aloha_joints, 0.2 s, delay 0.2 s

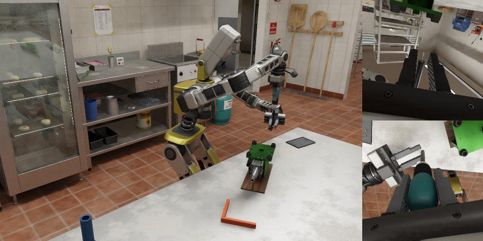R joints 116 4 -84 70 -67 106 -109, 427 30 333, 0 0 -100, -1 -100 0, 35. L joints 35 50 -47 111 -50 37 -70, 423 41 172, 16 -98 -9, 99 16 0, 18. Torso joints 329. Base. Camera 799 -1554 798, -47 81 -35, 86 51 -1
[0.605, 0.869, -0.812, 1.938, -0.880, 0.643, -1.229, 0.16, 2.030, 0.068, -1.465, 1.217, -1.176, 1.843, -1.901, 0.31, 0.329, 0.000, 0.000, 0.000]

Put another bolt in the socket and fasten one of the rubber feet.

[0.637, 1.033, -0.785, 1.947, -0.872, 0.757, -1.189, 0.16, 2.066, 0.101, -1.518, 1.244, -1.127, 1.813, -1.927, 0.23, 0.329, 0.000, 0.000, 0.000]
